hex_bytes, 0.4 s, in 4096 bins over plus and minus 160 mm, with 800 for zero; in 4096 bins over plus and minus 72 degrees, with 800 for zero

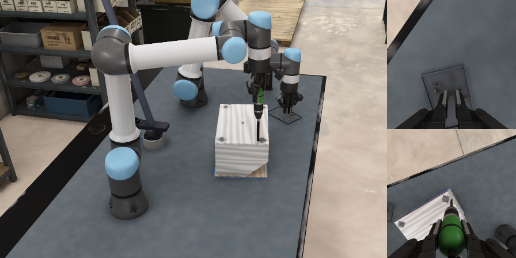R 190 773 1454, 0 100 0, -60 0 -80, 35. L 386 1091 1895, -3 100 -2, -92 -4 -38, 12. Camera 1143, -3 53 85, 100 6 0

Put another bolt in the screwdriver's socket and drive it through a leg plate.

8007FF846800800800B50800800800800800800DC6
